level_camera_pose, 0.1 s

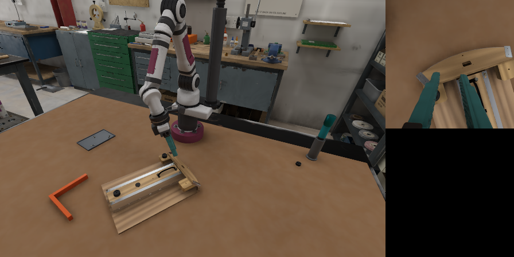R -54 500 599, 31 95 -1, 20 -7 -98, 32. Camera 599, 2 55 83, 100 -4 0
R486625400531595499520493402032

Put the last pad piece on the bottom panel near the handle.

R499625395536593499543482411031
